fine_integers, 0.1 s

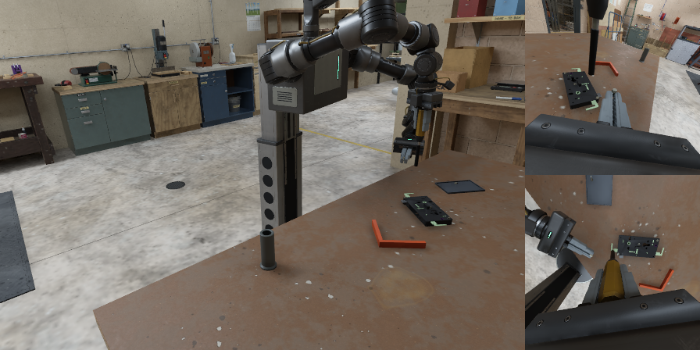R 517 -29 281, 1 2 -100, 87 -49 0, 28. L 458 19 131, 17 -95 -26, -98 -18 0, 3. Base. Camera 857 -1283 624, -60 70 -39, 77 63 -5
51679,-2884,28052,-27062,-15759,-352,2789,45822,1949,13074,15451,-12933,11846,272,0,0,0

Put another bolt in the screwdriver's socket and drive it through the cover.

48120,-110,29936,-27046,-15702,-295,0,45885,1699,12920,15481,-12975,11847,9,-1,1,2
